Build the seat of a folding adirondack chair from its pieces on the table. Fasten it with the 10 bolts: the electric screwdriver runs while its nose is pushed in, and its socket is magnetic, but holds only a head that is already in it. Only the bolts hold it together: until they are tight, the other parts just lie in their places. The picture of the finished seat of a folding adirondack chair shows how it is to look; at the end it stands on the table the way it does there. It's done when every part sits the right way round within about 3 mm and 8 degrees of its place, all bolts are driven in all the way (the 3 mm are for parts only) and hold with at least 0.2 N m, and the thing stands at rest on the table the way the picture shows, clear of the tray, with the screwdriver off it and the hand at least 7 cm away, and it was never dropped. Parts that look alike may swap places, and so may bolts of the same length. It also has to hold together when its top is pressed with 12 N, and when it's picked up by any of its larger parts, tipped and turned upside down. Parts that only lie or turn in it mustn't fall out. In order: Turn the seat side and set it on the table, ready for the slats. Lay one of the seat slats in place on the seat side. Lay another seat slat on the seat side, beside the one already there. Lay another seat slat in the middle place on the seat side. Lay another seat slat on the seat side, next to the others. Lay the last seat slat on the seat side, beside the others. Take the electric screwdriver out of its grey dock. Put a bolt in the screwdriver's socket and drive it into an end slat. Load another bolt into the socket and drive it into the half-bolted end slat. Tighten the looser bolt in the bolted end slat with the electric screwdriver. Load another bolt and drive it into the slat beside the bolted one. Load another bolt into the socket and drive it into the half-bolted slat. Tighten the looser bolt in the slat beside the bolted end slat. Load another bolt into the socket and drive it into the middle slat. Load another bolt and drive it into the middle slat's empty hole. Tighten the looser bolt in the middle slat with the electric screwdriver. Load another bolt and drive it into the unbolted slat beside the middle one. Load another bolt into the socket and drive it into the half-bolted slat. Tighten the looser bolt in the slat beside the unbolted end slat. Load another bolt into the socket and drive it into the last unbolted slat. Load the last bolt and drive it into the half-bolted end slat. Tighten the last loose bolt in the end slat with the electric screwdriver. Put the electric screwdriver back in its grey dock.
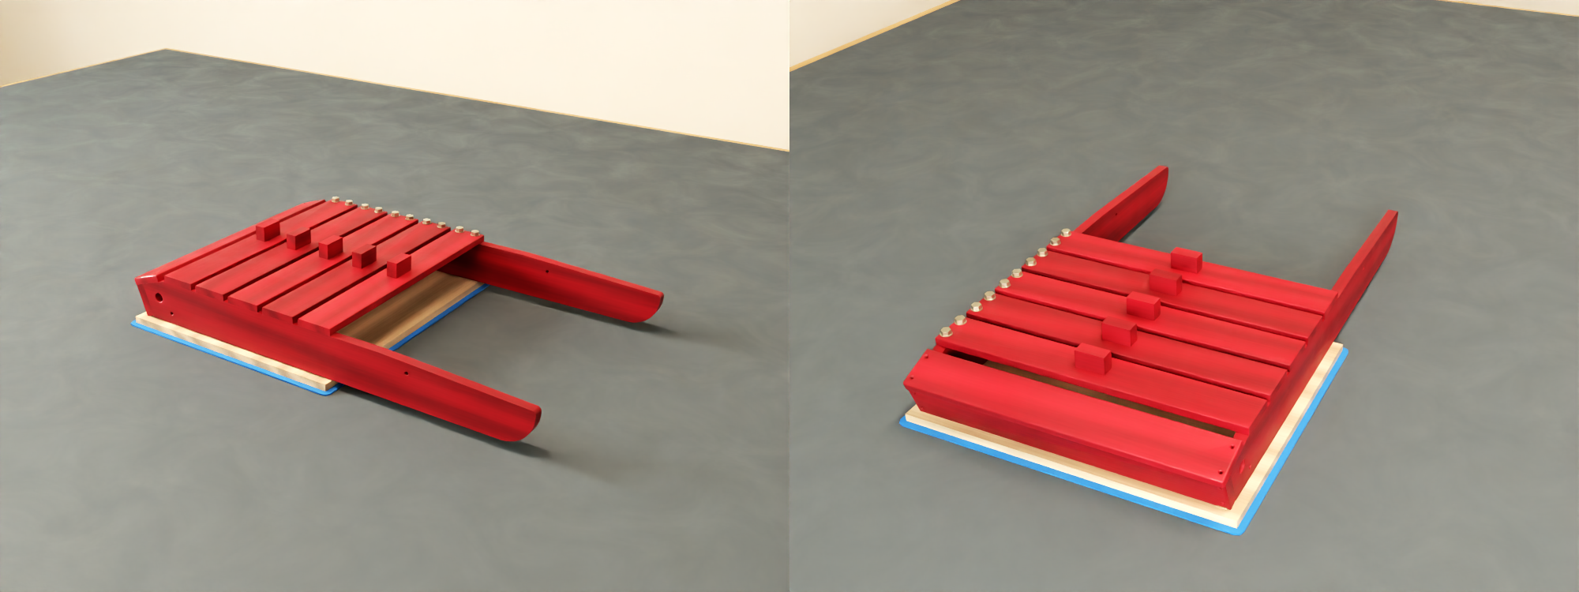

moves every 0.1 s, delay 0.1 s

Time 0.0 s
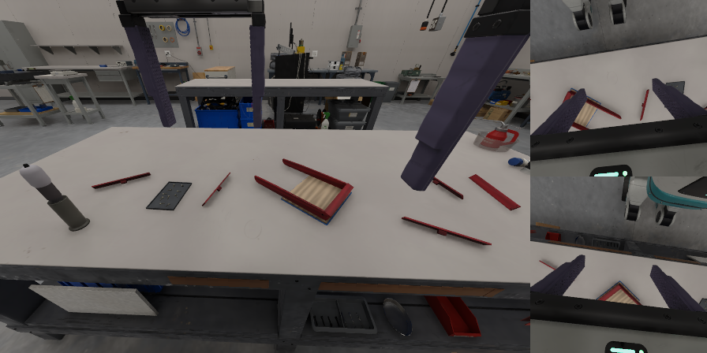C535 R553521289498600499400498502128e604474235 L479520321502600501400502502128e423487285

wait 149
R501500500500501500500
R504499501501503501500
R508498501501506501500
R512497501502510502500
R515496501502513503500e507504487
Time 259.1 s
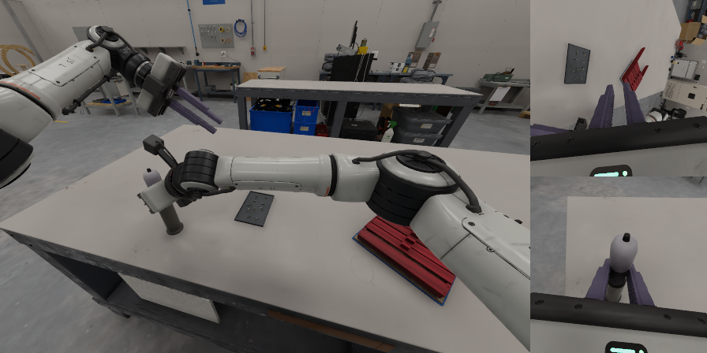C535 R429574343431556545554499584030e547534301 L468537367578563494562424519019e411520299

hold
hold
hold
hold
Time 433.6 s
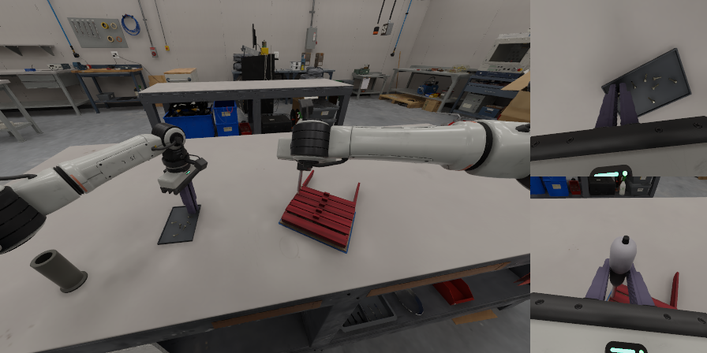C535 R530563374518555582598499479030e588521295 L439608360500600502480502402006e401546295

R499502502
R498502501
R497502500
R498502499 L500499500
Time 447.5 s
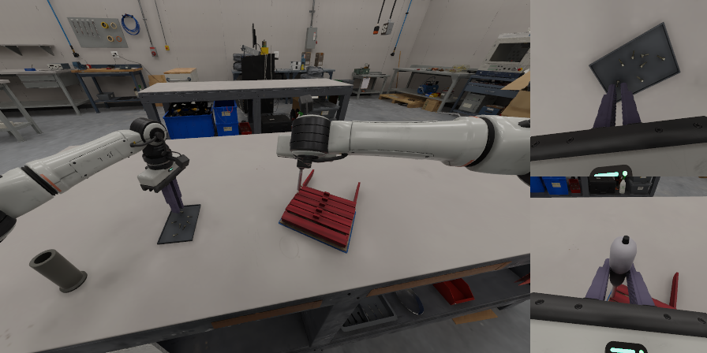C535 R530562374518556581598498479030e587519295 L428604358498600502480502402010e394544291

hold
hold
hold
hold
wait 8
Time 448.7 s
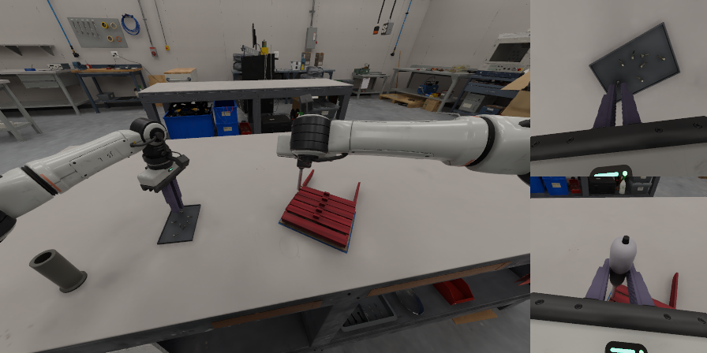C535 R530562375518555581598498479030e587519295 L428604358498600502480502402010e394544291

hold
hold
hold
hold
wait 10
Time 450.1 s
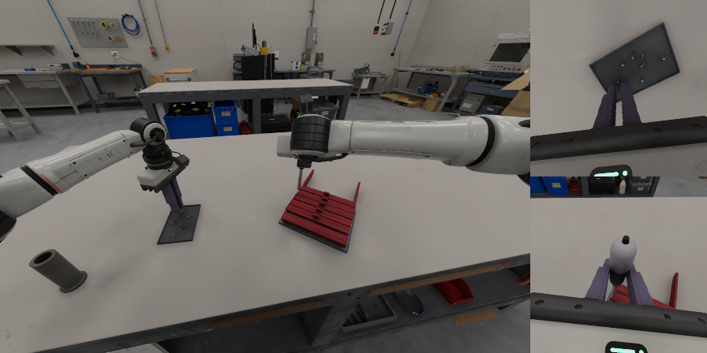C535 R530562375518555581598498479030e587519295 L428604358498600502480502402010e394544291

hold
hold
hold
hold
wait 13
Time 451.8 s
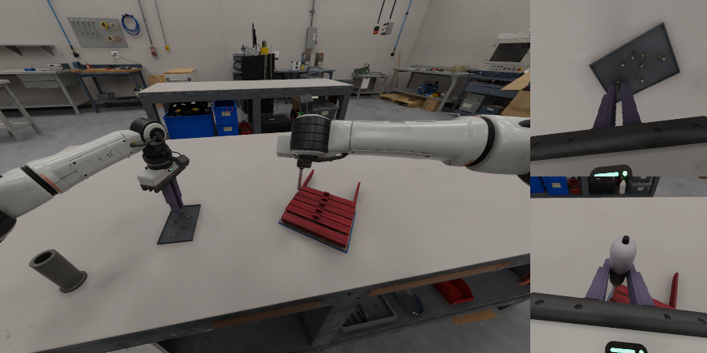C535 R530562375518555581598498479030e587519295 L428604358498600502480502402010e394544291

hold
hold
hold
hold
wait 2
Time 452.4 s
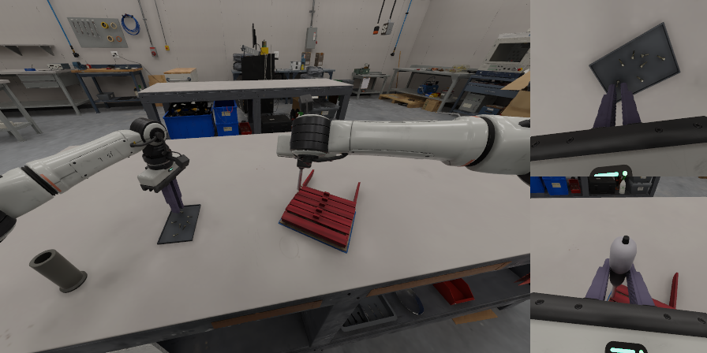C535 R530562375518555581598498479030e587519295 L428604358498600502480502402010e394544291

hold
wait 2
R500501500
R500503500
R500504500
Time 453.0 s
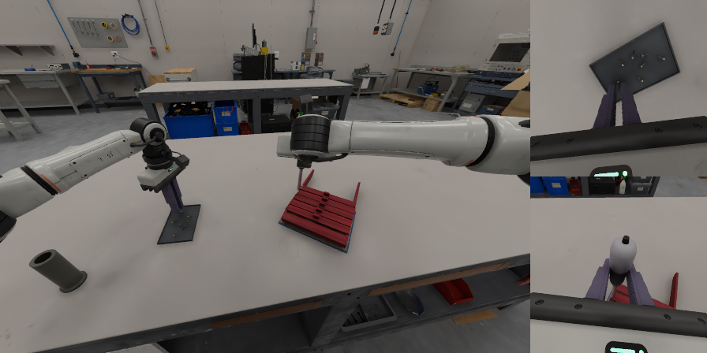C535 R530562375518555581598498479030e587519295 L428604358498600502480502402010e394544291

R500503499
R502502499
R502502500
R500502502
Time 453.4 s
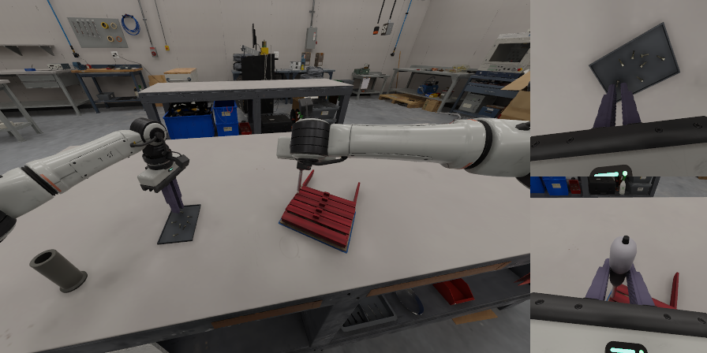C535 R530563375518555582598499479030e588520295 L428604358498600502480502402010e394544291

R498502502
R496502501
R497501499
R499500497
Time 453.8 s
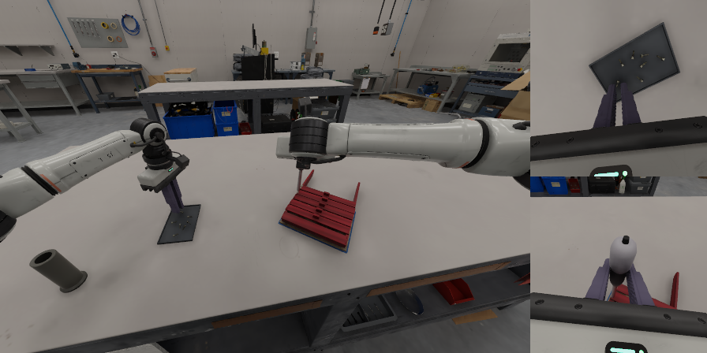C535 R530563375519555581598498479030e587520295 L428604358498600502480502402010e394544291

R502497497
R504498498
R504498501
R502498503
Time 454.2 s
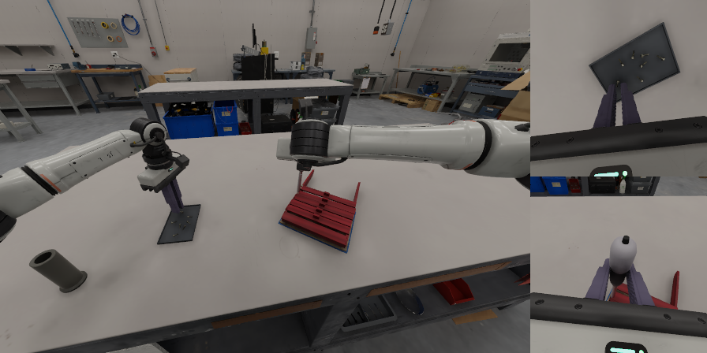C535 R530563374518556581598498479030e588520295 L428604358498600502480502402010e394544291

R499499503
R496499502
R495499500
R496499497
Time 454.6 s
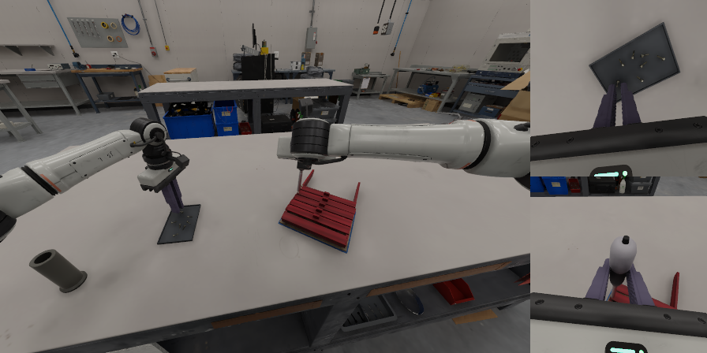C535 R530563375518556581598498479030e587520295 L428604358498600502480502402010e394544291

R499499496
R502499496
R504499499
R502500502
